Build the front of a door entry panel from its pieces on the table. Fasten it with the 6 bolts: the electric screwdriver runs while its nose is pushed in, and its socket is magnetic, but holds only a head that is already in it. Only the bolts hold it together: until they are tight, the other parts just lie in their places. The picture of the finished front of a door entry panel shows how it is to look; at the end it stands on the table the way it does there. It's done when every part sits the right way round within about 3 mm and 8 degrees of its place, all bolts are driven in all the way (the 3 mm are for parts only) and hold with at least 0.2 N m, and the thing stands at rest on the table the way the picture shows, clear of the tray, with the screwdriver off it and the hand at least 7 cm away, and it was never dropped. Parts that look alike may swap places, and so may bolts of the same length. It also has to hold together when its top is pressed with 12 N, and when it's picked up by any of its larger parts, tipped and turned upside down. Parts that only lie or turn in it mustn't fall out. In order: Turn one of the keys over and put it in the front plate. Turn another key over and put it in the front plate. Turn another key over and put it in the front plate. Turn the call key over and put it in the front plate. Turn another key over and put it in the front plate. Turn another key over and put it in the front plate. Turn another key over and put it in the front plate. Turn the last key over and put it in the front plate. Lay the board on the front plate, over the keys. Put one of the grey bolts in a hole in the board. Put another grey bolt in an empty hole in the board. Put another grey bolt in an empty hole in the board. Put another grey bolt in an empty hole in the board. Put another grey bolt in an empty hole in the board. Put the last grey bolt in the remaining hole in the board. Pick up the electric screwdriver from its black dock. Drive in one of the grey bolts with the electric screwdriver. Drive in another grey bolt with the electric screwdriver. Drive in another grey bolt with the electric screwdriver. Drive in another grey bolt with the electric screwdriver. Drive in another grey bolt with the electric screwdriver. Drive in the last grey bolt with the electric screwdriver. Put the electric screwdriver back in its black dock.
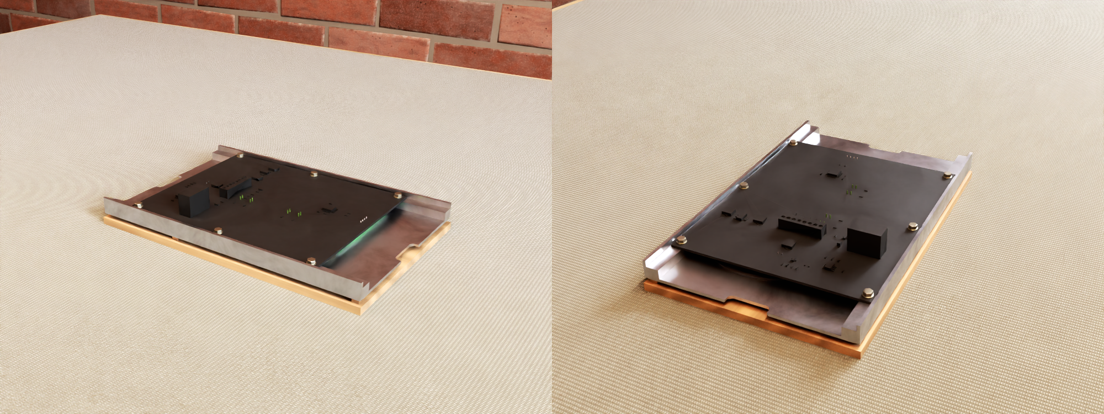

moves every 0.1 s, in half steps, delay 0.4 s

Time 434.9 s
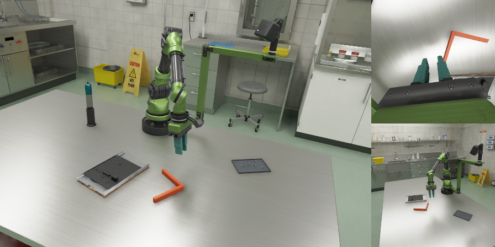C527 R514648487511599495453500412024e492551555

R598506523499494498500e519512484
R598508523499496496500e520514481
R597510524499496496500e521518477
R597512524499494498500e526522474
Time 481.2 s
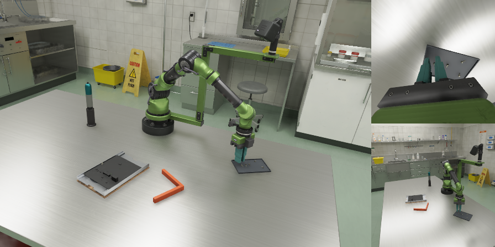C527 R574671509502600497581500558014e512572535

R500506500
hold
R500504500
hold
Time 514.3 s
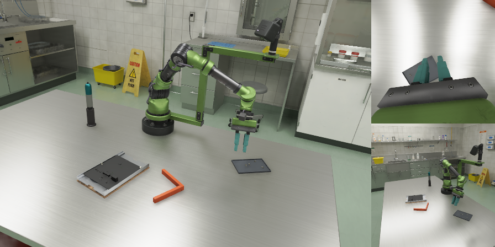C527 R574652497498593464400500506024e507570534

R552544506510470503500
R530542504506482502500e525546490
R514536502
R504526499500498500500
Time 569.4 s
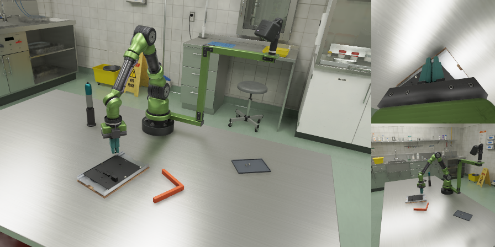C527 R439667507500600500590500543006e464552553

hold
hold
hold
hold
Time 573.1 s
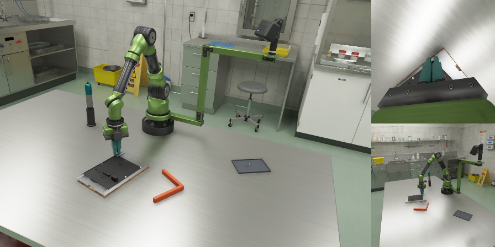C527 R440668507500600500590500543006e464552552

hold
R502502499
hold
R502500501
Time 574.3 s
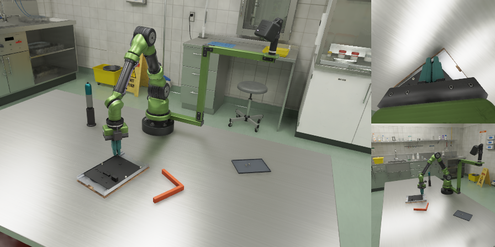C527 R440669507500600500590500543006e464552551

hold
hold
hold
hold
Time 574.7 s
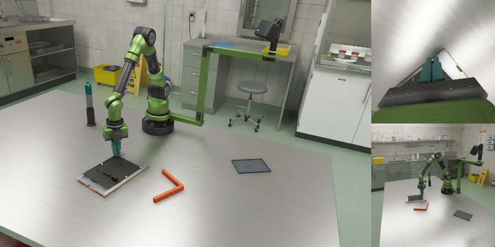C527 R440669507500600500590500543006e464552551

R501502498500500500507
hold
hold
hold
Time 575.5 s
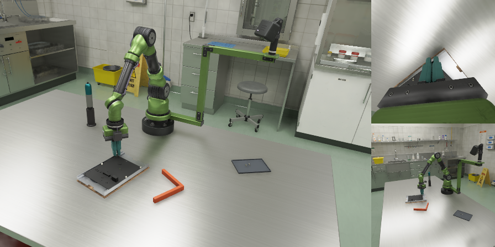C527 R440669506500600500590500543013e464552551

R501490498500500500505
R501484496
R501480496500500500511
R502480494
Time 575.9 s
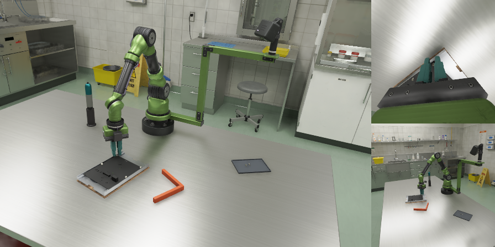C527 R440669506500600500590500543013e464552551

R502484494
hold
R500498500
hold
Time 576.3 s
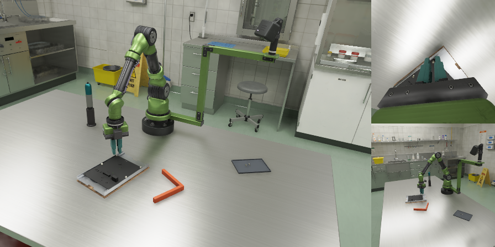C527 R440666506500600500590500543024e465551553

hold
hold
hold
hold
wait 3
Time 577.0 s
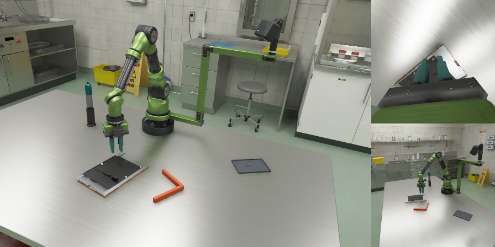C527 R440664505500600500590500543024e465551554

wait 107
R506492500
R513484499500496500500
R530474496500490500500
R551466495500486500506
R572464493500482500500
R588468491500478500500
R596474491501476498500
R600480492501474498500
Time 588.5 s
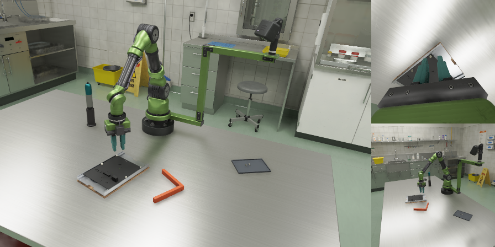C527 R445660505500600500588500547024e469549558

R601482494500474500500
R600484498500476500500
R599486502501476498500
R601488509501474498500
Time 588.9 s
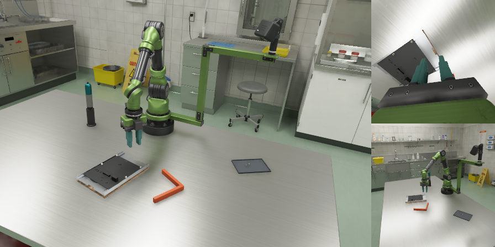C527 R465653503500600500579500562030e474547563

R601490511500474500500
R601492511500474500500
R601496511501474498500
R602500507501474498500
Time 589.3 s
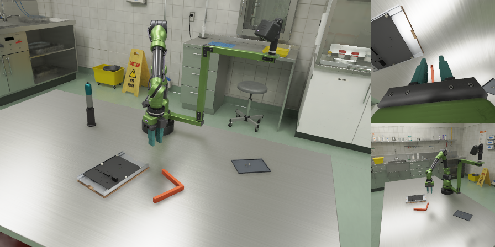C527 R487650503500600500565500576030e478546565

R602504505500474500500
R602506505500474500500
R600508505501474498500
R599510500501474498500
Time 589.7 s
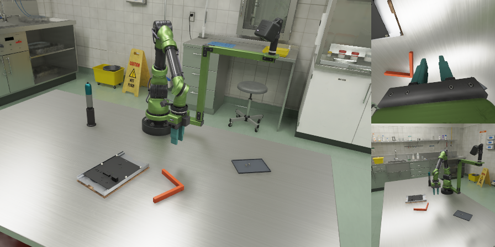C527 R509648505500600500549500587030e483547563

R600514498500474500500
R602516499498474499500
R601520501499476498500
R601524503501476498500
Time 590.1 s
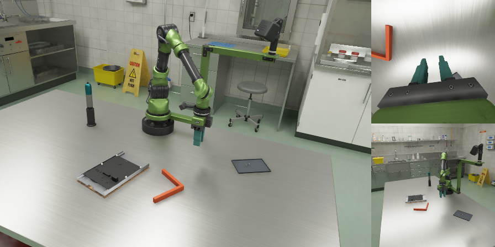C527 R531650506500600501531499595030e490551554

R599528502500476500500
R596532499498476499500
R583538500499478498500e545556458
R568540500501482498500e531558455
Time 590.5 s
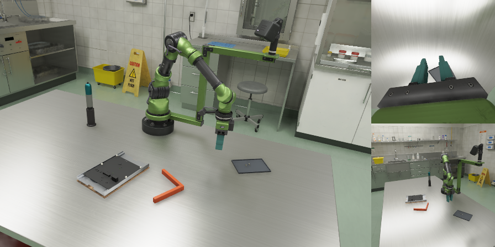C527 R553654506500600501512499599030e501559545

R544540498501488498500e521548462
R523540498
R509530498
R502520499
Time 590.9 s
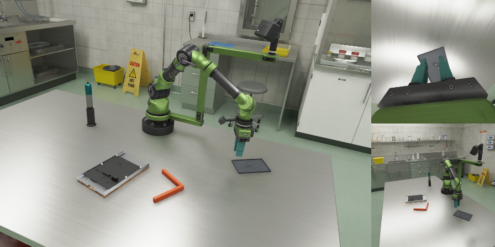C527 R573661507500600501494499600030e512571536

hold
R500504500
R500500500
hold
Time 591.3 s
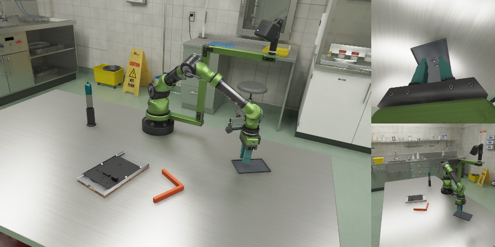C527 R578669506500600501491499600030e514576533

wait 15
R500500500500500500497
R500500500500498500508
hold
hold
hold
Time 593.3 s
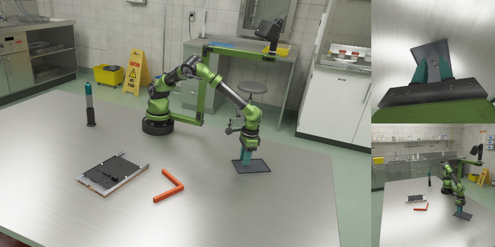C527 R578670506500600501491499600030e514576533

R500500500500500500497
hold
hold
R500500500500500500508
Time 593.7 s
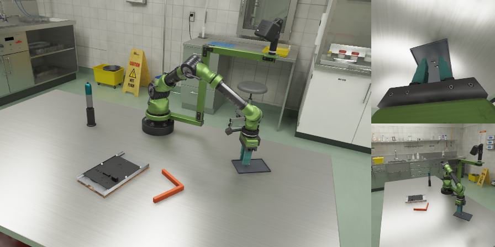C527 R578670506500600501490499599028e514576533

hold
R500500500500500500497
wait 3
R500500500500500500497
hold
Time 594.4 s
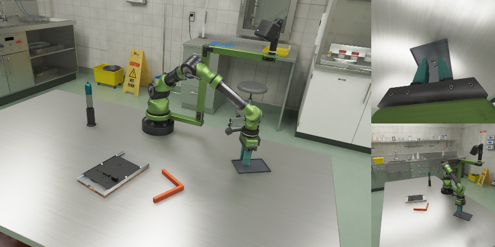C527 R578670506500600501490499599026e514576533

R500502500500502500500
R500506500500506500500
R500512500500508500500
R502518499500508500500
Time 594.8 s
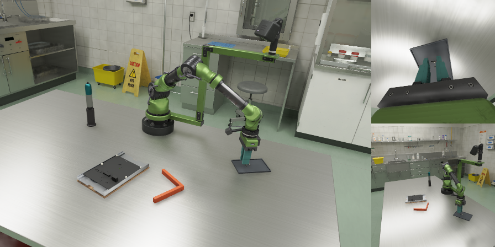C527 R578670506500600501490499599019e514576533

R502518499500506500503
R500514500
R500510500
R500508500
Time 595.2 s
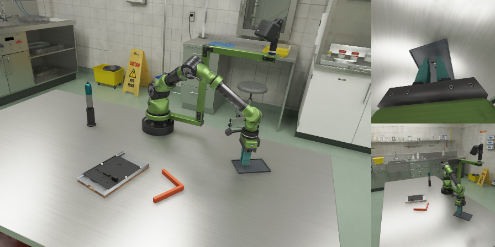C527 R578672506500600501495499600019e515577532

R500504500500500500503
R500502500500500500503
R500500500500500500497
hold
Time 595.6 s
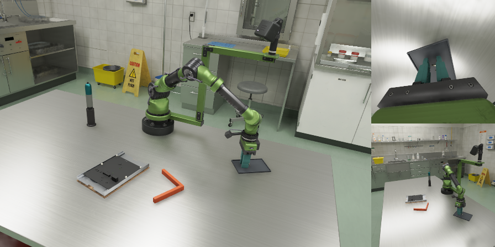C527 R578675506500600501496499600019e516578532

R500500500500500500497
hold
R500500500500500500497
hold
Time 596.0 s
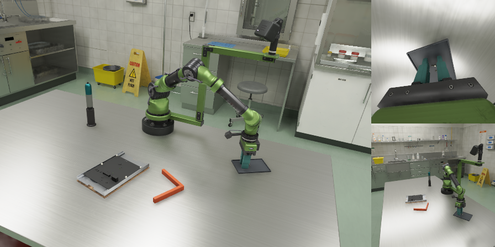C527 R578675506500600501496499600022e516578532

hold
R500500500500500500497
R500500500500500500497
hold
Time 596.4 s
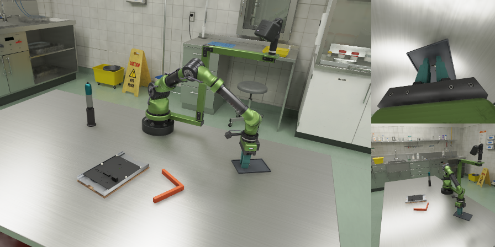C527 R578675506500600501496499600019e516578532

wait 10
R500492500
R498482501
R490470499500504500500
R478458498500510500500
R455450498500518500500
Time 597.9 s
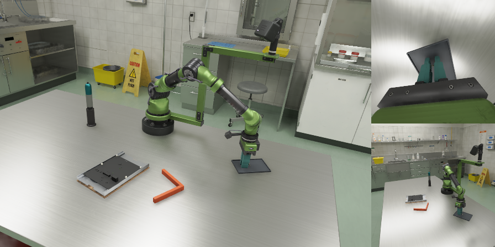C527 R578674506500600501496499600012e516578532

R432450498500526500500
R418452498500530500500
R412456497501534502500
R407462497501536502500
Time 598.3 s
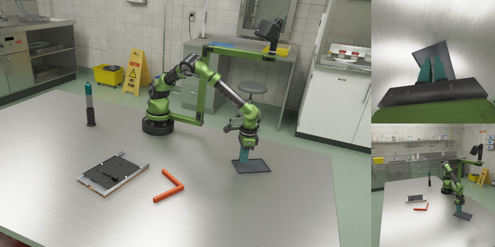C527 R573666506501600500504500600012e510571535

R405470499500536500500
R403480498500536500500
R402486496501538502500
R402492496501540502500
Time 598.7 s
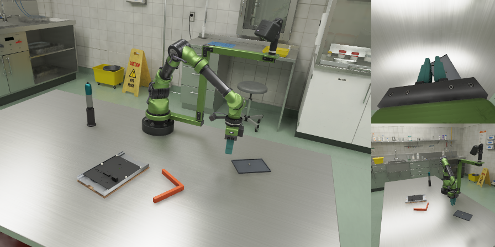C527 R554656505500600500528500596012e497559542

R402496496500538500500
R402504494500538500500
R402512494502538501500
R404520494502538501500
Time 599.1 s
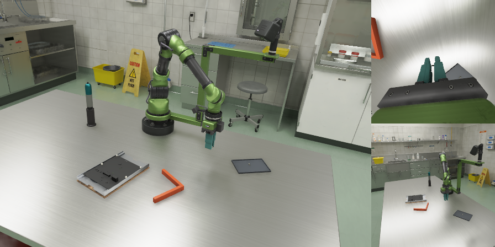C527 R532652505500600500555500584012e487552551

R406526495499536502500
R410534494499534502500
R414542495500534500500
R419546494500532500500
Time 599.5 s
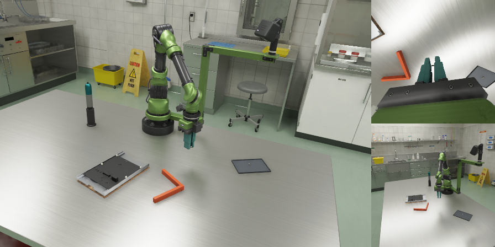C527 R511655504501600501577499564012e481549556

R427546494499530502500
R449546498499522502500
R471544498500510500500
R488536499500504500500
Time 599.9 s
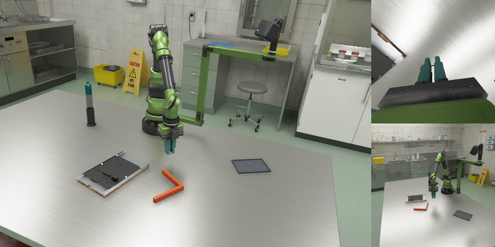C527 R492663502501600500590499543012e477550554

R498528499
R502518501
R500508500
hold
